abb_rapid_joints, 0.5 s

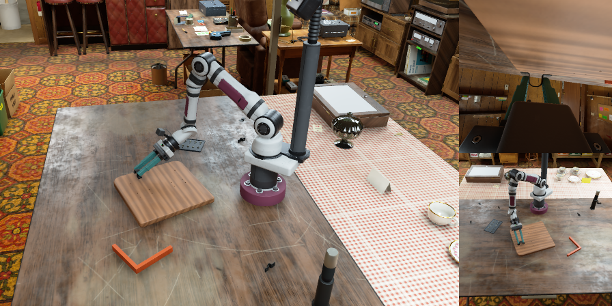R joints 88 52 119 -47 -66 -154, 201 -421 55, 77 -40 -50, 45 89 -1, 24. Camera 1142 506 932, -74 -42 -52, -51 86 3
MoveAbsJ [87.6,52.3,119.5,-46.9,-65.8,-153.9], vmax, fine, tool0;
g_MoveTo 24.2;

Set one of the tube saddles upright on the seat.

MoveAbsJ [82.6,56.0,114.1,-42.6,-65.2,-152.6], vmax, fine, tool0;
g_MoveTo 15.9;
